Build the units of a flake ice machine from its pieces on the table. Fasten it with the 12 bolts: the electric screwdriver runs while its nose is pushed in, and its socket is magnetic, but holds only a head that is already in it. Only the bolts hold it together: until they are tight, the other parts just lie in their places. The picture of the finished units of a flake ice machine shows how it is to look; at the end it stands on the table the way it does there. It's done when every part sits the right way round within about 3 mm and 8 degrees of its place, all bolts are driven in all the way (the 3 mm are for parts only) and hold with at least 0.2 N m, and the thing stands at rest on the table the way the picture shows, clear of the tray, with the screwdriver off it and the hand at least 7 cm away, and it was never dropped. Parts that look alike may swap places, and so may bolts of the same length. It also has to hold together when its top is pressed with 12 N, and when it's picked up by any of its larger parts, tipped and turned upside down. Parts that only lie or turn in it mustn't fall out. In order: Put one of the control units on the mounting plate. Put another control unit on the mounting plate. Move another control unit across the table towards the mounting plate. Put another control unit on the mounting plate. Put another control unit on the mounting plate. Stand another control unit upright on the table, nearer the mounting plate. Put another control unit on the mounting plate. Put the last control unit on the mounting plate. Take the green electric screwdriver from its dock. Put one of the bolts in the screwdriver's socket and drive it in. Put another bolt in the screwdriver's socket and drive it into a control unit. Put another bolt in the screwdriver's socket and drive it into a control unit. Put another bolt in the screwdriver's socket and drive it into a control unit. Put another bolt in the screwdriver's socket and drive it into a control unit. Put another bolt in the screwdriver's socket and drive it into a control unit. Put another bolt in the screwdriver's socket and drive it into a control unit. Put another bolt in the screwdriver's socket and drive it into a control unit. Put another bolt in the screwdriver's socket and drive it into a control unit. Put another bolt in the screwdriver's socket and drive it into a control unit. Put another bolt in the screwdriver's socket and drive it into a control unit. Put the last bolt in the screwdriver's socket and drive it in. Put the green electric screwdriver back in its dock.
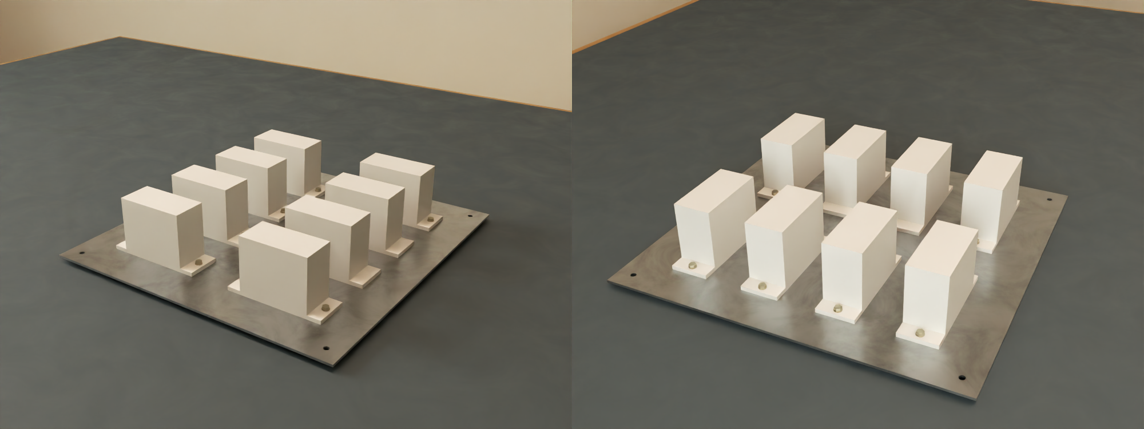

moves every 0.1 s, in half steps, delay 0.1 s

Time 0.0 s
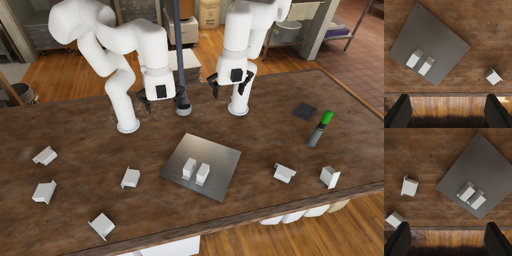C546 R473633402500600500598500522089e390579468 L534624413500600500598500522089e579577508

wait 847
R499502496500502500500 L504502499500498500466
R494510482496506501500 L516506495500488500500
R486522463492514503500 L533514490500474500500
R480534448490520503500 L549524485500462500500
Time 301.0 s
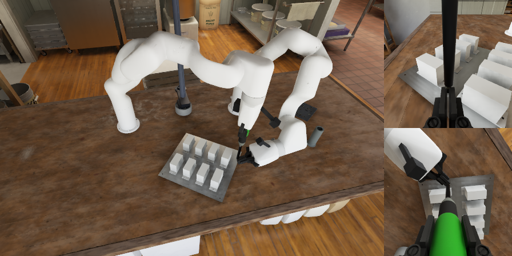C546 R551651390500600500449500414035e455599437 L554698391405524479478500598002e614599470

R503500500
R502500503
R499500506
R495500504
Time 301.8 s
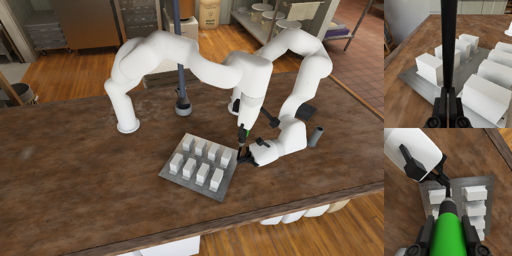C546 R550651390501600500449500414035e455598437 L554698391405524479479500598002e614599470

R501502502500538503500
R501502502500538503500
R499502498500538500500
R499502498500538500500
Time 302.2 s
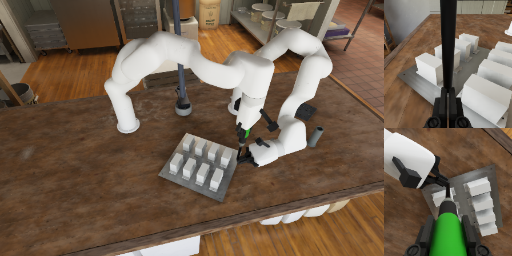C546 R551651390500600500429500430035e456599438 L554698391405524479478500598002e614599469

R500500500500538500500
R500500500498538501500
R500500500498538501500
R500500500500540500500
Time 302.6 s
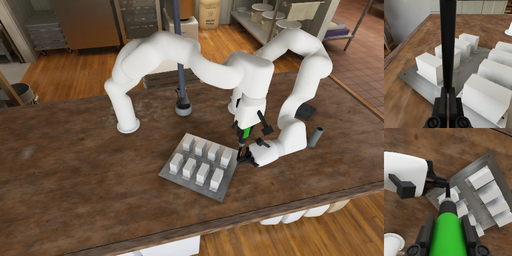C546 R551651390500600500412500453035e456599438 L554698391405524479478500598002e614599469

R499500498500538500500
R501496502500538500500
R501498502500538500500
R500498500500536500500
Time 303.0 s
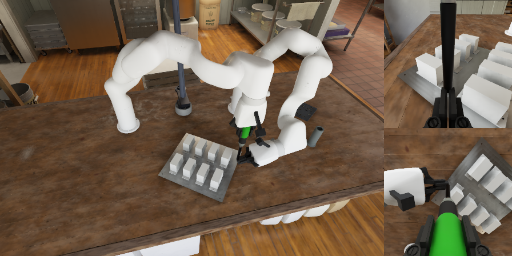C546 R551652390500600500402500482035e457599439 L554698391405524479479500598002e614599469

R500496500500536500500
R500496500500536500500
R501496502498524501500
R501498502
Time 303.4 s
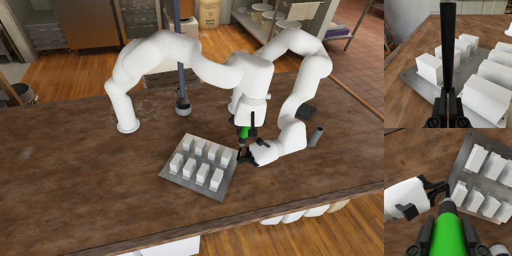C546 R551652390500600500400500510035e457599440 L554698391405524479479500598002e614599469

R500498500500496500500
R499500498502492499500
R499500498500494500500
hold
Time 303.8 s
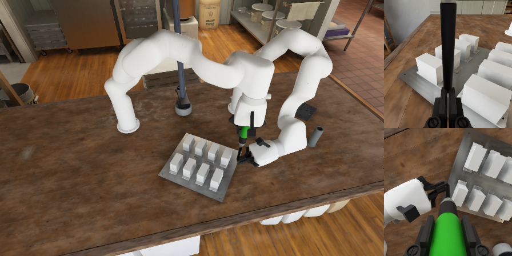C546 R551652390500600500401500510035e457599440 L554698391405524479478500598002e614599469

hold
hold
hold
hold
R500498500
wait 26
L500500500500500500503
hold
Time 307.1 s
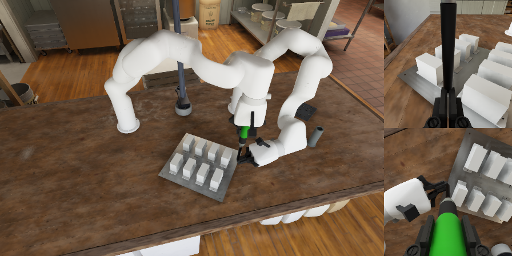C546 R551652390500600500400500509035e457599440 L554698391405524479478500598002e614599469

L512500503
L532498508502500499500
R498486501 L555492516513492497500
R497466502500498500500 L567482524531482494500
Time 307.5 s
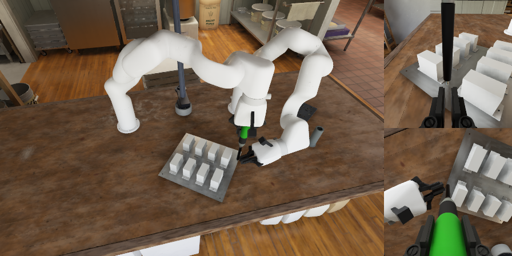C546 R551652390500600500400500509035e457599440 L559698392406525479477498597008e615599471

R489454511500490500500 L575474531547474492500
R472460526500480500500 L571466536558470493500
R461478538500472500500 L559470537560468496500
R453490544500468500500 L561478536558466496500
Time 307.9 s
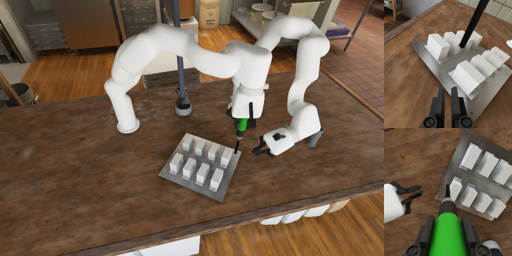C546 R547644394500600500400500499035e454596442 L574692399412539472458465584008e605588480

R450496546500466500500 L554486534553468497500
R448498548500464500500 L553492532548466496500
R453496544500466500500 L547496532543468497500
R452498545501466502500 L549496533543468500500
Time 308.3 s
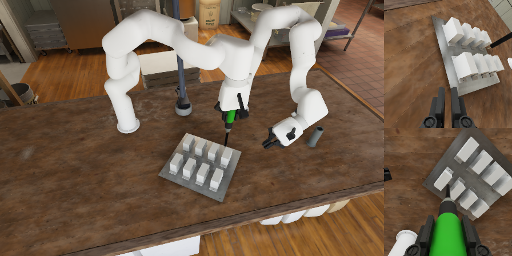C546 R536643404500600499404500473035e441585449 L585689407421553468439440552008e592581487

R453498544501466502500 L549496530538470503500
R454496546500466500500 L547498532535470503500
R454498546500466500500 L545496531534468501500
R450498544500466500500 L540496529532468498500
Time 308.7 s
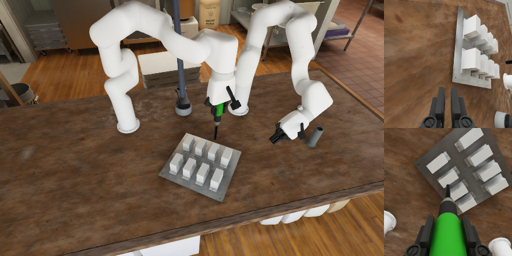C546 R526643414500600499414500449035e429579456 L596688414428561466432429517008e587579491

R450500544501466502500 L540498529529468498500
R452500542501466502500 L543498530530468500500
R453498541501466502500 L542498528530466502500
R453496544500466500500 L541498527529466505500
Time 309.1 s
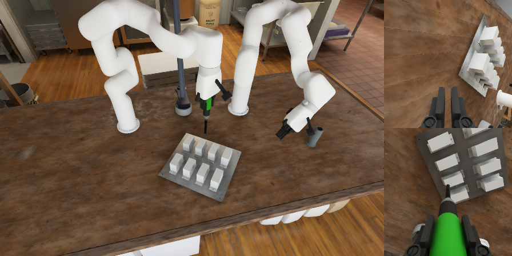C546 R515643423500600500430500428035e418576464 L605687421437569464432429482008e581577494

R453500547500466500500 L543498530529464505500
R450504546500466500500 L549498533528460504500
R457526539501470502500 L548500539530456502500
R472556526500480500500e472504506 L549502540531452501500
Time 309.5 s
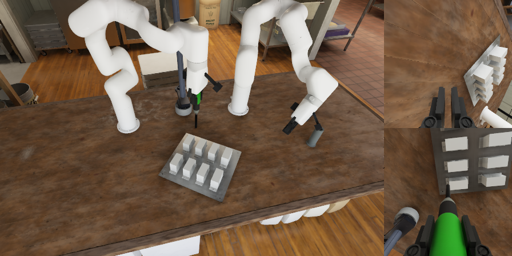C546 R504645433501600500451500413035e406576472 L615687428445575463445434449008e578577496

R484576515501490502500 L555500541531450504500
R494570505 L553500545531448507500
R500554500 L555500548531442507500
R498544501 L554502550529438505500
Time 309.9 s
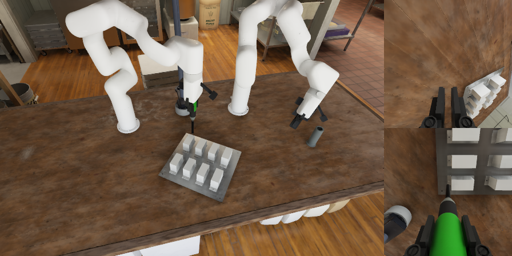C546 R501660436500600500458500409035e403577472 L627687437457582462474448418008e574576498

R500528500 L557504554528434506500e483500498
R500514500 L560502555527432509500
L558502556527432509500
L558502556523430507500
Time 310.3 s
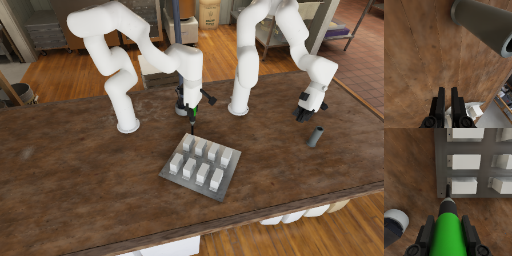C546 R501665436500600500458500409035e404577472 L639688449471588462522467408008e571576498

L558502559521426507500
L559504560519426508500
L558502559516426508500
L553504558513426507500
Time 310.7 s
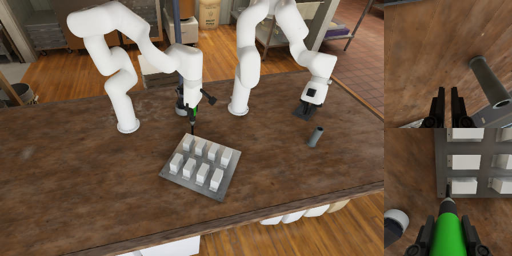C546 R501665436500600500458500409035e404577472 L652688462486592464570483431008e571576498

L549508560511426507500
L547510560508426507500
L547510564506422508500
L546512563503424508500
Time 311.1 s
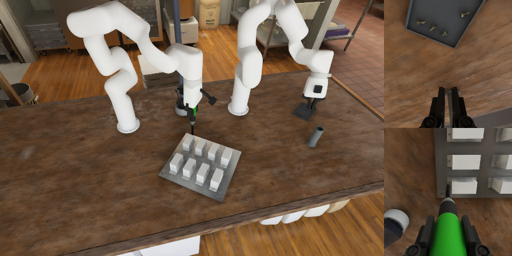C546 R501665436500600500458500409035e404577472 L663690476501594467598492479008e573576499

L544520560501426507500
L540526558499428506500
L535528551498434504500
L531528547498442504500
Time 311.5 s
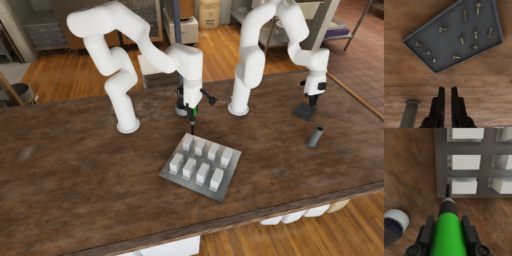C546 R501665436500600500458500409035e404577472 L672694489513595471594497534008e579576501

L523528533498458501500
L514528522500474500500
L504524512500486500500
hold
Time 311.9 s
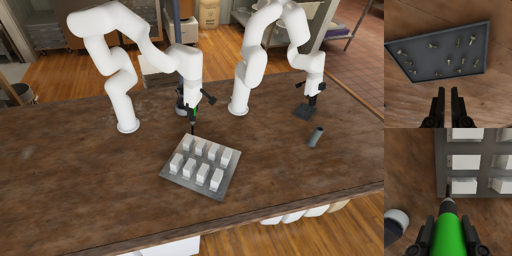C546 R501665436500600500458500409035e404577472 L676701495519595474581500558008e586577503

hold
hold
hold
hold
hold
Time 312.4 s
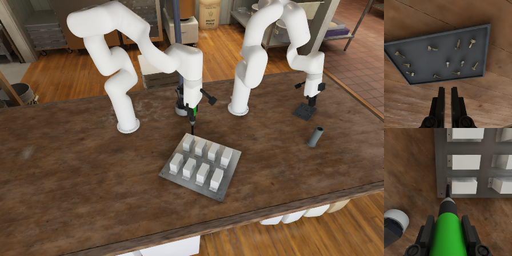C546 R501665436500600500458500409035e404577472 L677701495520595474580500560008e587578503

hold
hold
hold
hold
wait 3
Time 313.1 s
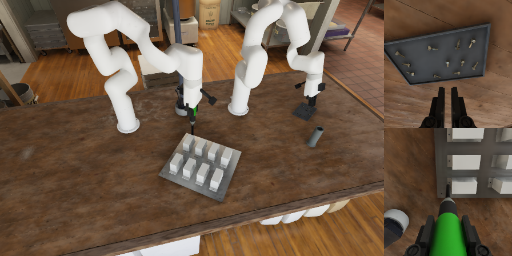C546 R501665436500600500458500409035e404577472 L677701495520595474580499559008e587578503

hold
hold
hold
hold
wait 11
